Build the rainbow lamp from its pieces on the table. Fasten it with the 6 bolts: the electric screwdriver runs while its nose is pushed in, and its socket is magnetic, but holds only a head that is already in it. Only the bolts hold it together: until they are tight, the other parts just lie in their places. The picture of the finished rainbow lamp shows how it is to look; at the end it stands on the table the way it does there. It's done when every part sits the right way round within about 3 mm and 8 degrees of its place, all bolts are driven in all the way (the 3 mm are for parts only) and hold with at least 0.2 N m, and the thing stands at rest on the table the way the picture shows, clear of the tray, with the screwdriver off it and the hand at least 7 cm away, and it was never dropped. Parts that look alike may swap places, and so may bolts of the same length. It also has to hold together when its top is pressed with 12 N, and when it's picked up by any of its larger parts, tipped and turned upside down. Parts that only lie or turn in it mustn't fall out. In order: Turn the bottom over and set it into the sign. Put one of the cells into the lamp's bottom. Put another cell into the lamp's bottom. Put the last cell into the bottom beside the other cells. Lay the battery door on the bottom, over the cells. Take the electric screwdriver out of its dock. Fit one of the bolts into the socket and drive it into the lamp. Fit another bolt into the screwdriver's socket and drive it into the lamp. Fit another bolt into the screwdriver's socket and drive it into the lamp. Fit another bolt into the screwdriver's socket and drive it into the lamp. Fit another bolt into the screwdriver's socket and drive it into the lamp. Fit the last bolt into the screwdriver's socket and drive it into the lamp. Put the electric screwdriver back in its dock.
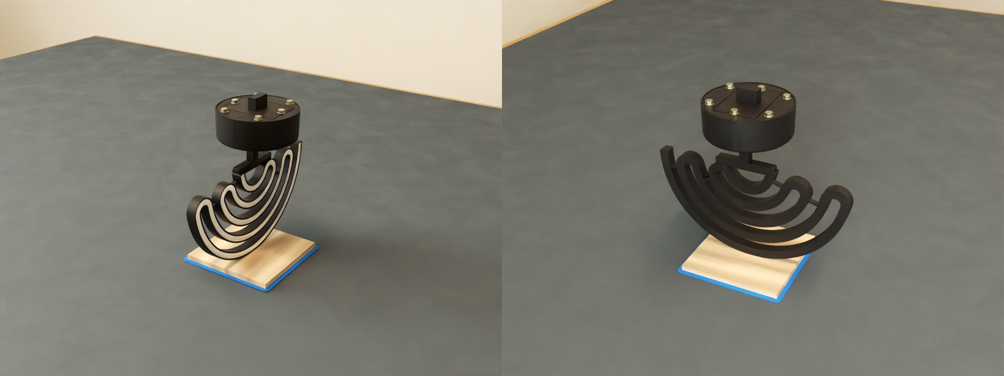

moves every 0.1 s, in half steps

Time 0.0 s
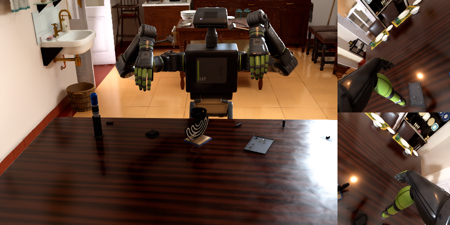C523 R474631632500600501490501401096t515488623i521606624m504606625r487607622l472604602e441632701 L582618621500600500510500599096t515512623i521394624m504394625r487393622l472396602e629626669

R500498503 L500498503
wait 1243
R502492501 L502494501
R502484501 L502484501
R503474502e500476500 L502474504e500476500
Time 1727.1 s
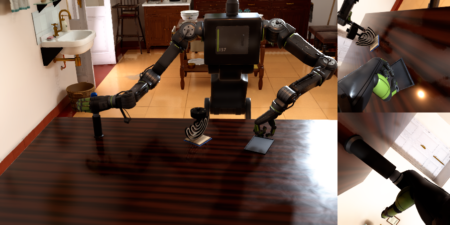C523 R397668671440510579422512439096t515488623i521605624m504606625r487606622l472602604e469655719 L601699628506597479592486464000t517464606i519442608m506456574r490460566l478461559e677632671

R524498473
R532496461
R536494455
R541492451
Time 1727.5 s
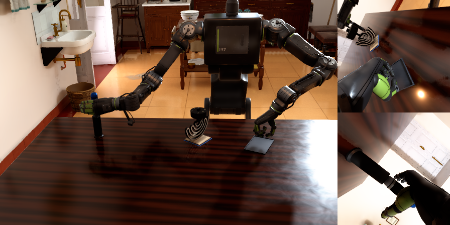C523 R404668663440510579422512439096t515488623i521606624m504607625r487607622l472602603e473655711 L601699628507597479592486464000t517464606i519442608m506456574r490460566l478461559e677632671

R541486451
R540474453
R535466456
R526468469
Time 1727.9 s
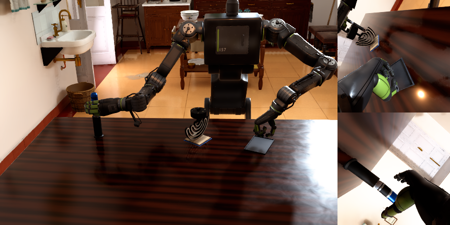C523 R412664652440510579422512439096t515488623i521606624m504607625r487607622l472602603e477653702 L601699628506597479592486464000t517464606i519442608m506456574r490460566l478461559e677632671

R517476483
R507486493
R503494500
hold
hold
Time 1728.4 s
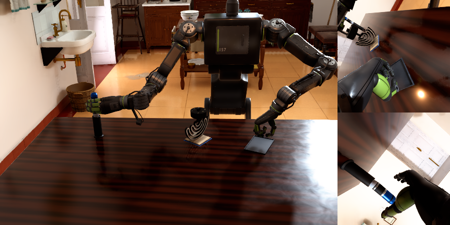C523 R414661649440510579422512439096t515488623i521606624m504607625r487607622l472603603e478652699 L601699628506597479592486464000t517464606i519442608m506456574r490460566l478461559e677632671

hold
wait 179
L502492501
L503478502
L509460504t500510500i498490500
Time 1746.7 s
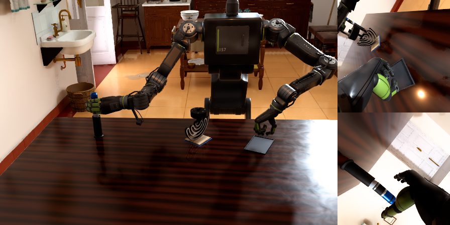C523 R414661649440510579422512439096t515488623i521606624m504607625r487607622l472603603e478652699 L601696628506597479592486464000t517464606i519442608m506456574r490460566l478461559e677632671

L517448507t499520502i497479501
L525440510t498522510i497472514
L536434511t498522516i498479516
L541436511t499516514
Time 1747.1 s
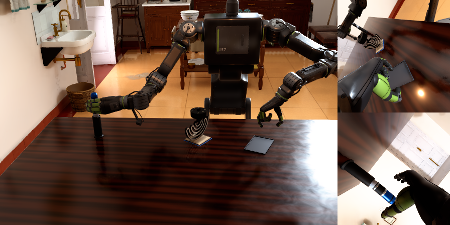C523 R414661649440510579422512439096t515488623i521606624m504607625r487607622l472603603e478652699 L608683629506597478592486464040t515489619i515412623m506456574r490460566l478461559e684626673

L538446512i500497503
L532458510
L523472509i500499500
L514482505
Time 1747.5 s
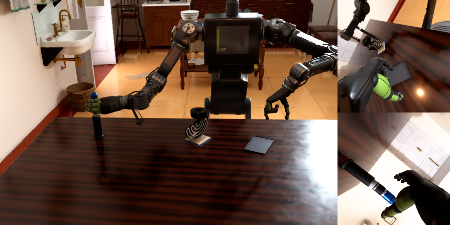C523 R414661649440510579422512439096t515488623i521606624m504607625r487607622l472603603e478652699 L614675631506597478592486464047t515496624i515411624m506456574r490460566l478461559e689621677

hold
hold
hold
hold
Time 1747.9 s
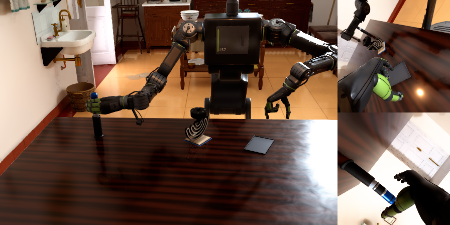C523 R414661649440510579422512439096t515488623i521606624m504607625r487607622l472603603e478652699 L614675631506597479592486464047t515496623i515411624m506456574r490460566l478461559e690620677

hold
hold
hold
hold
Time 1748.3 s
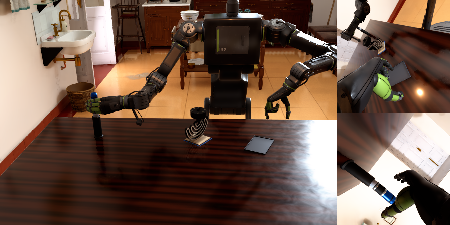C523 R414661649440510579422512439096t515488623i521606624m504607625r487607622l472603603e478652699 L614675631506597479592486464047t515496623i515411624m506456574r490460566l478461559e690620677

done
